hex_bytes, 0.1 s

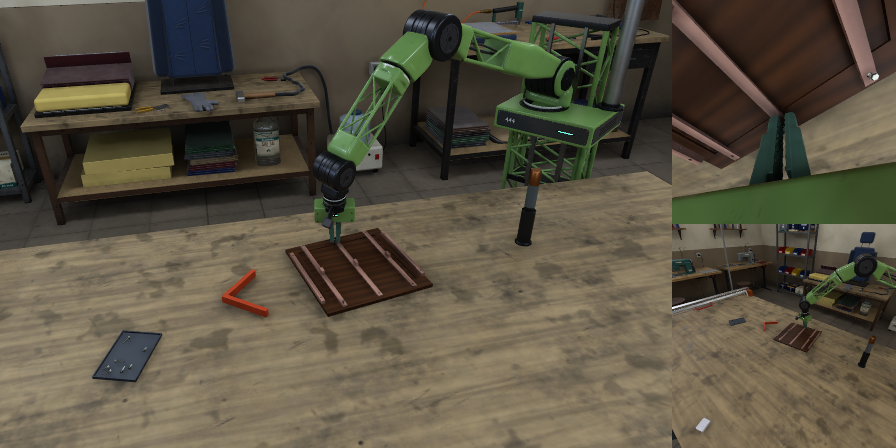R -9 861 1385, 0 99 13, -100 0 -2, 6. Base. Camera 874, 0 50 87, 100 1 0

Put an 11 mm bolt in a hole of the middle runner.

80280080E800800800FFF800800800
